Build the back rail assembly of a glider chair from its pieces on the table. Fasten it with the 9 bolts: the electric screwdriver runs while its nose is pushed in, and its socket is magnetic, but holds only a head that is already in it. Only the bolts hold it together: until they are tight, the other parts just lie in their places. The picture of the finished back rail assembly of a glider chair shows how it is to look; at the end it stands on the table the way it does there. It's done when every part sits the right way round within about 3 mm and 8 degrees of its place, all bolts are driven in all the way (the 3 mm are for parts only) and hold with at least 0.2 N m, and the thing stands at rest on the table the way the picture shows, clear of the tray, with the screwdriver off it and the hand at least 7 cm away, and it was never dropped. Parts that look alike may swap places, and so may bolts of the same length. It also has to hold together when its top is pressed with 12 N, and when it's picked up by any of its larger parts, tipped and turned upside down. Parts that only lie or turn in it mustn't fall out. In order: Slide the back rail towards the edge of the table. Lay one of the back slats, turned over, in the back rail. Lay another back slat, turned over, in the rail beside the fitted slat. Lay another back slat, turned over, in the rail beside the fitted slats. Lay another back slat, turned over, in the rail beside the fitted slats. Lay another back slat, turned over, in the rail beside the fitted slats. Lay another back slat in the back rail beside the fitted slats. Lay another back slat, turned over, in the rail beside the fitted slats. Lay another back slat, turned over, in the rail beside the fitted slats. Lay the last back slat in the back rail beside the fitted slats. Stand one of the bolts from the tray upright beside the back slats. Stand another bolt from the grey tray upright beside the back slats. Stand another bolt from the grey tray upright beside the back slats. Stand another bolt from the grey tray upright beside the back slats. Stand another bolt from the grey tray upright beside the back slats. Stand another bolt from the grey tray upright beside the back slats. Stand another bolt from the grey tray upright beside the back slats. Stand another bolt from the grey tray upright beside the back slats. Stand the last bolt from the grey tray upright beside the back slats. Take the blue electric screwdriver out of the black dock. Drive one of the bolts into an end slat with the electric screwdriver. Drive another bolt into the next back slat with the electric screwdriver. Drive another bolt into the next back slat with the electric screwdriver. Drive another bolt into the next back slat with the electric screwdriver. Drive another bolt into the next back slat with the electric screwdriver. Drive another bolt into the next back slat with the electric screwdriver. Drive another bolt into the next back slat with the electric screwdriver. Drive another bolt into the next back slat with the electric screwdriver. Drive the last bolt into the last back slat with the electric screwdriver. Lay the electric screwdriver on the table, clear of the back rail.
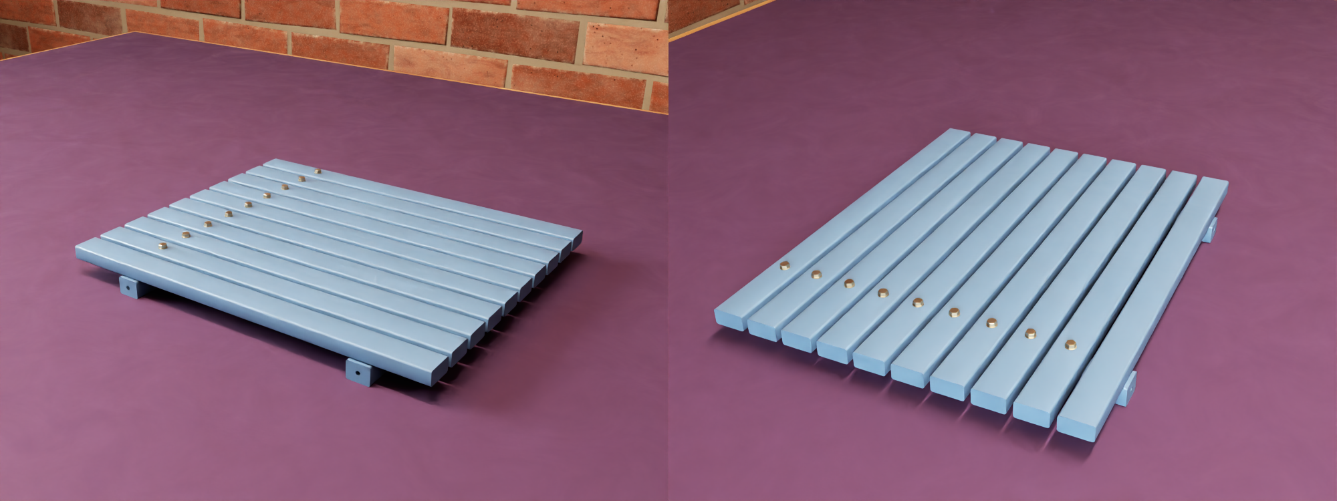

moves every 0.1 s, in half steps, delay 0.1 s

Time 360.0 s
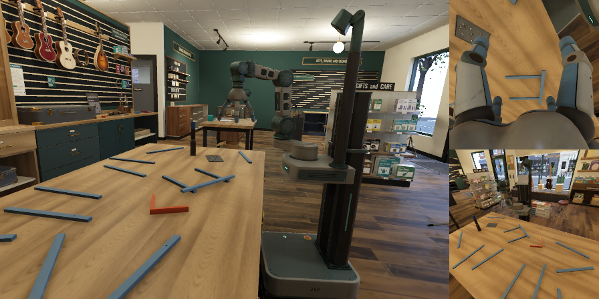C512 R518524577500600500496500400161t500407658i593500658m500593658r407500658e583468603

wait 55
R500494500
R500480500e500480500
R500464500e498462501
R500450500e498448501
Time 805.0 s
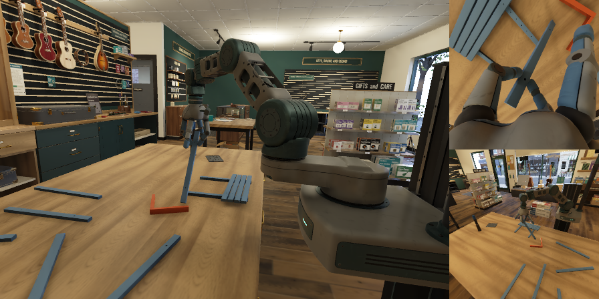C512 R470542495500600501402499518018t500482657i613500647m500519657r389500648e510467435

R489470437
R489476435
R487480431
R486484434
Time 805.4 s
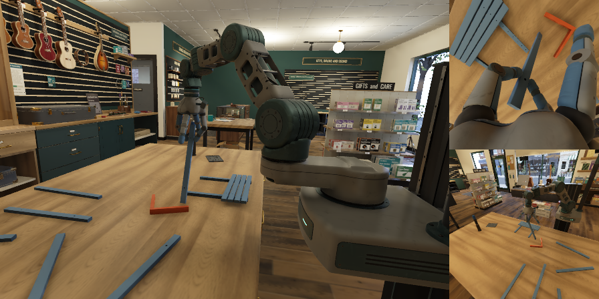C512 R468537481500600501402499518018t500482657i613500647m500519657r389500648e511460424

R488486438
R489488441
R491492445
R490496448
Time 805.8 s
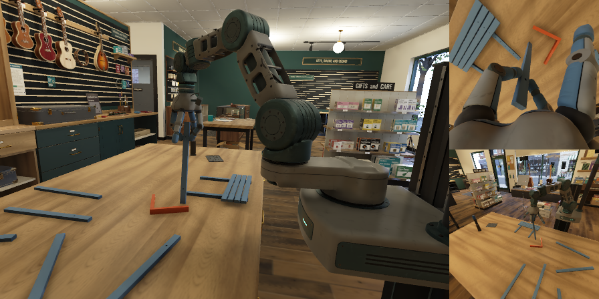C512 R465534468500600501402500518017t500482657i613500647m500519657r389500648e512457414

R491496449
R491492456
R493486464
R497484479
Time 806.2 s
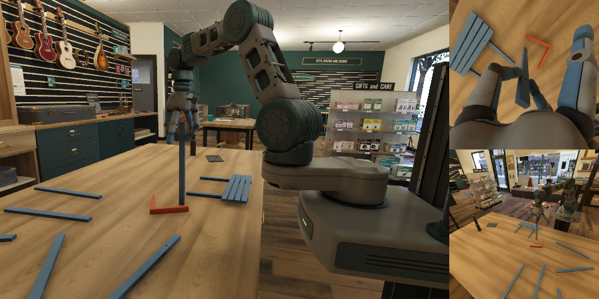C512 R464532458500600501402500518018t500482657i613500647m500519657r389500648e513454407

R499486492
R499492498500514500500
R500498500500532500500
R500500500500554500500
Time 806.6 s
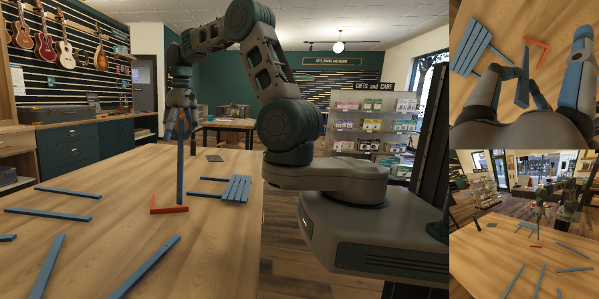C512 R463531457500600501404500529018t500482657i613500647m500519657r389500648e513454406

R500500500498572501500e496508495
R500498500498586501500
R502498499500596500500
R502500499500600500500
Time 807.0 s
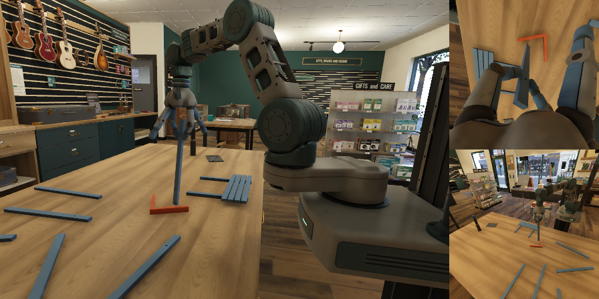C512 R464531457500600500439500579018t500482657i613500647m500519657r389500648e512455406

R500500500500600500500
R500500500500600500500
R501500502500598500500
R500500500500568500500
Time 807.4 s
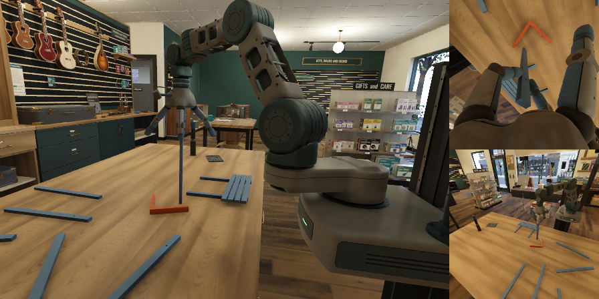C512 R464531457500600500508500600018t500482657i613500647m500519657r389500648e512456405

hold
R500500500500504500500
hold
hold
